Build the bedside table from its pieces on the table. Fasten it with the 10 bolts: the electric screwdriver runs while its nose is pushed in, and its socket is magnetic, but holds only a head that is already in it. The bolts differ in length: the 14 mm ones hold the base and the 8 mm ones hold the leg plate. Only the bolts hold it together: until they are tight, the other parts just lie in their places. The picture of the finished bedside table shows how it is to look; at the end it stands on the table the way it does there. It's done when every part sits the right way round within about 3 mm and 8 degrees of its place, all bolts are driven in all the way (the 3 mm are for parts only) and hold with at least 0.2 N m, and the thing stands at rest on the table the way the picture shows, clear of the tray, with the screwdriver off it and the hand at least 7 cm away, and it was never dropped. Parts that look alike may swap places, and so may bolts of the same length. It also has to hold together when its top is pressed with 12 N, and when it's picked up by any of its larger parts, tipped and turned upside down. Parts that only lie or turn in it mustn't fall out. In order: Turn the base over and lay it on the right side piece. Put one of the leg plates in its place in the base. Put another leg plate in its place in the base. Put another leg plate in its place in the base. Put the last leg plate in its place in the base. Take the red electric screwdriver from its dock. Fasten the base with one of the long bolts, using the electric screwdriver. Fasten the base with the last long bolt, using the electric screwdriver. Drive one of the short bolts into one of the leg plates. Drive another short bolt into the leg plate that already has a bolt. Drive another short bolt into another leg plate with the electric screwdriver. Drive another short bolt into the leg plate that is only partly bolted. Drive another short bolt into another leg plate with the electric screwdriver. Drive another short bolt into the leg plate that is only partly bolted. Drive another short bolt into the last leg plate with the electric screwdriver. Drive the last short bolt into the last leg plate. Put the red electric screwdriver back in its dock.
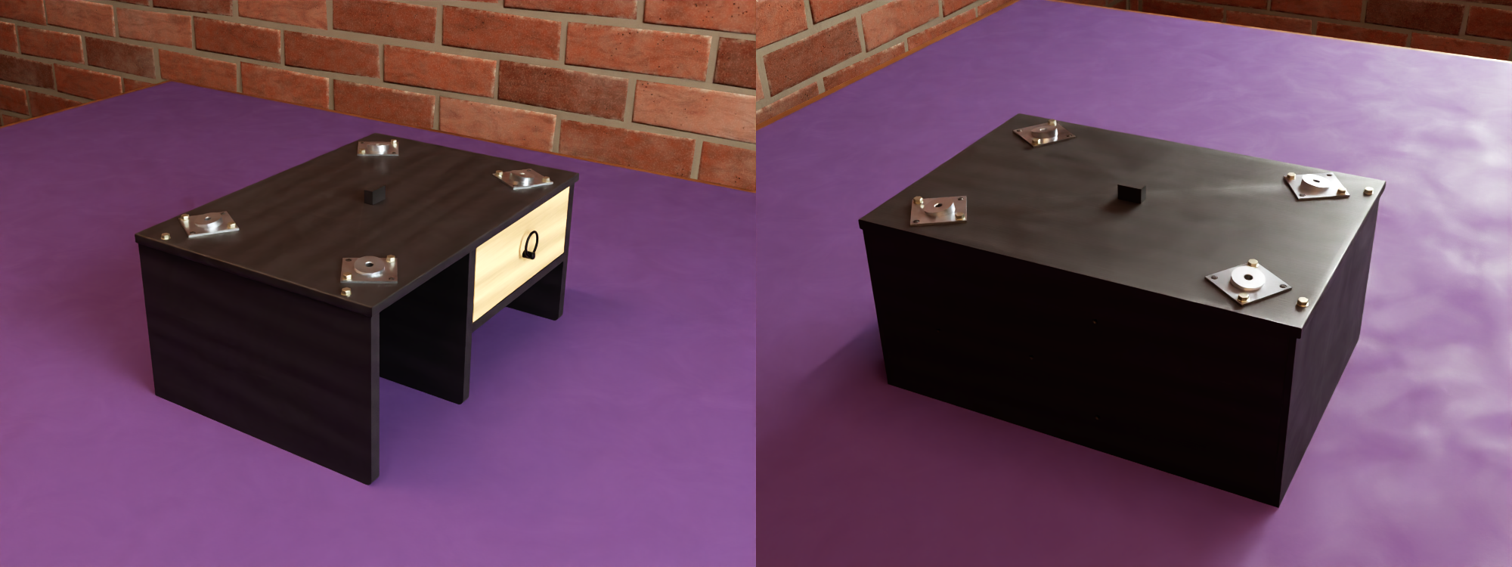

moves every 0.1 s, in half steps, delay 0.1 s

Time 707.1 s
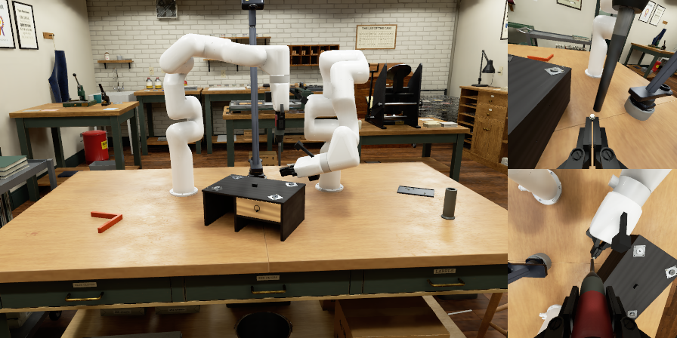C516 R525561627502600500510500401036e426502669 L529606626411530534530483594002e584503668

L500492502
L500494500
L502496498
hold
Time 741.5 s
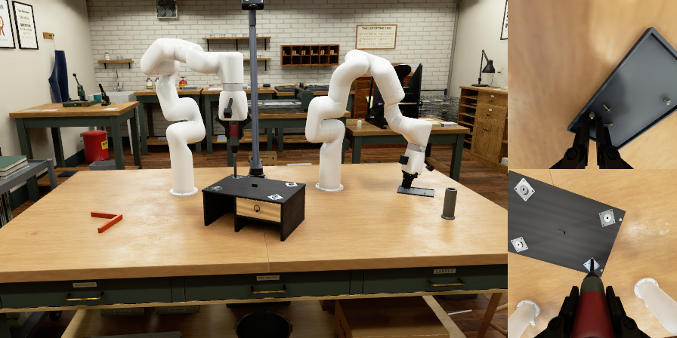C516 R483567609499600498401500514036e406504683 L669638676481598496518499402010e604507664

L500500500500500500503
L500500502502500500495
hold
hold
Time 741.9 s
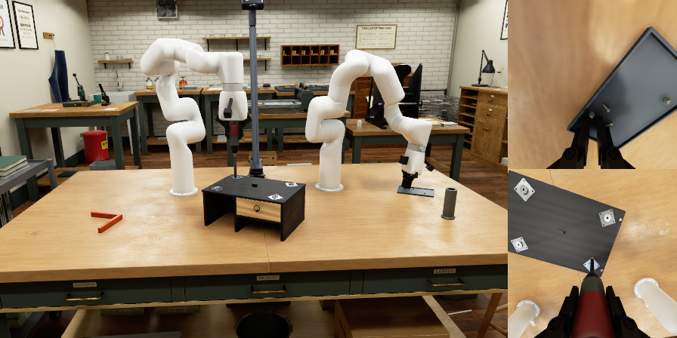C516 R483567609499600498401500514036e406504683 L669638676481598497517500402011e604507664

hold
hold
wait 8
L500502500
L502504500
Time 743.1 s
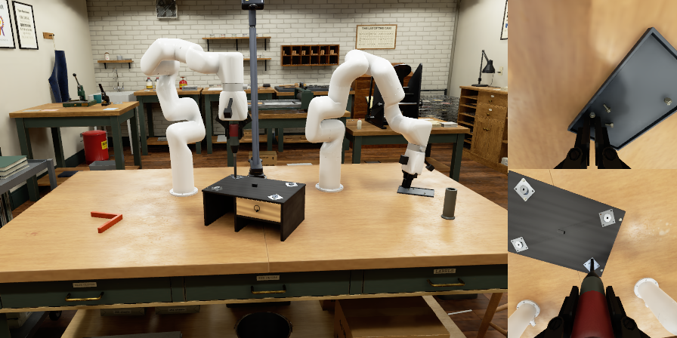C516 R483567609499600498401500514036e406504683 L669638676481598497518500402006e604507663

hold
L504504502
hold
L504504502500500500495
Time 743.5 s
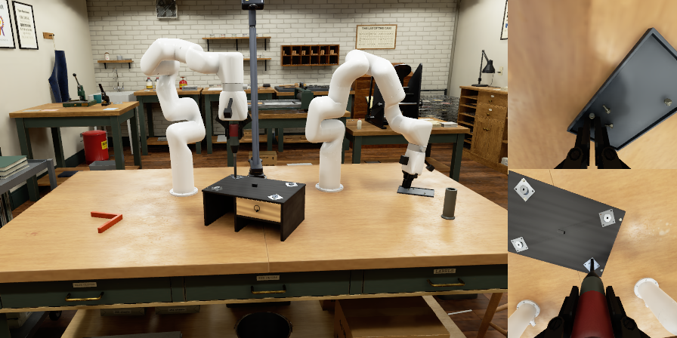C516 R483567609499600498401500514036e406504683 L670638676481598496517500402005e605507663

L504504502
L506504502
hold
hold
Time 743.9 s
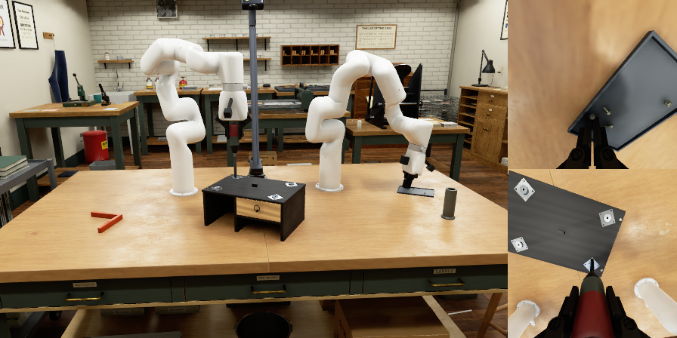C516 R483567609499600498401500514036e406504683 L670638676481598496518500402002e605507662

hold
hold
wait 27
R500500500
R500506500
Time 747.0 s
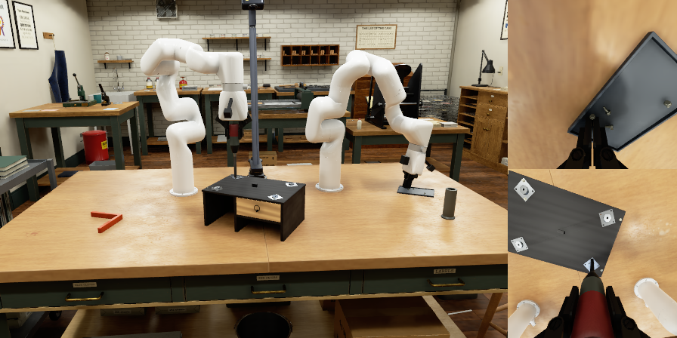C516 R483567609499600498401500514036e406504683 L670638676481598496518500402002e605507662

R500510500
R500512500
R500514500
hold
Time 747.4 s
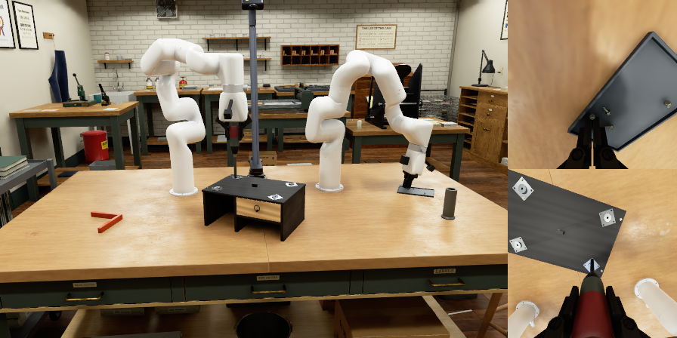C516 R483568608499600498401499514036e407504683 L670638676481598496518500402002e605507662

hold
hold
hold
hold
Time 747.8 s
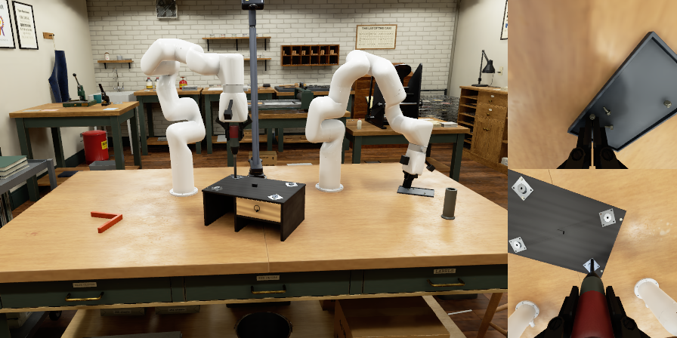C516 R483568608499600499401499514036e407504683 L670638676481598496518500402002e605507662

R500510500
Re503502508
R500512500
hold
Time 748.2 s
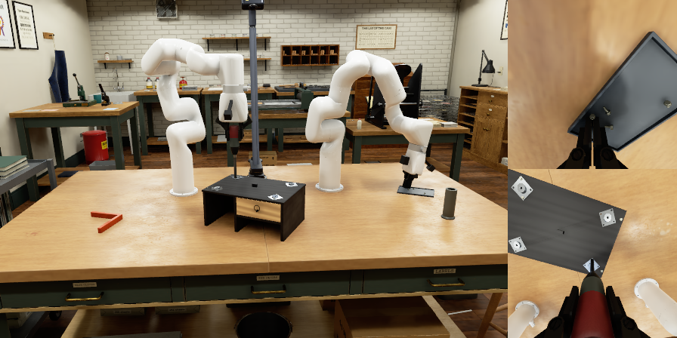C516 R483568608499600499401499514036e407504684 L670638676481598496518500402002e605507662

hold
R500512502
hold
hold
